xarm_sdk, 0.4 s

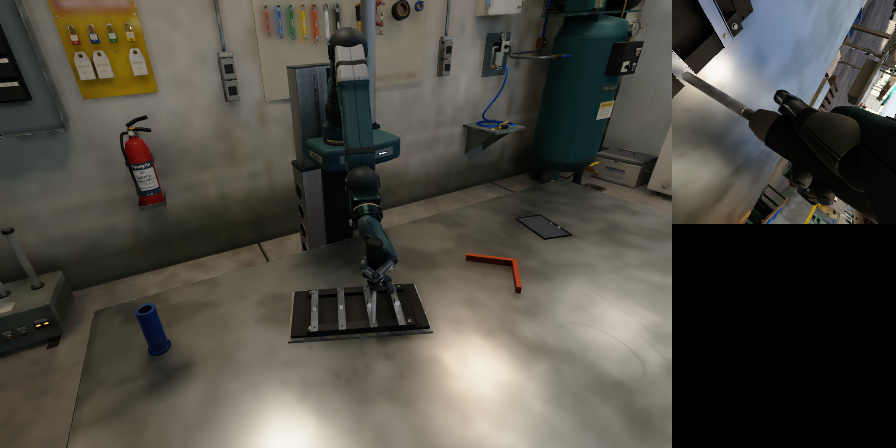R 709 -284 163, 39 -79 -47, 80 55 -26, 0, tips 66 96 79, 21 34 75, 5 31 68. Base. Camera 1212 -543 600, -81 35 -47, 42 91 -5
arm.set_servo_cartesian([709.2, -284.2, 163.0, -151.0, 57.5, 149.5])
arm.set_gripper_position(0)
arm.move_thumb(65.6, 96.2, 78.8)
arm.move_index(21.3, 34.1, 74.9)
arm.move_middle(4.8, 31.3, 68.0)
base.move(0.0, 0.0, 0.0)

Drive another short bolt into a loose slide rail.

arm.set_servo_cartesian([709.5, -284.2, 158.2, -151.0, 57.7, 149.5])
arm.move_thumb(64.5, 95.2, 80.3)
arm.move_index(21.5, 34.7, 67.0)
arm.move_middle(5.0, 35.7, 58.3)
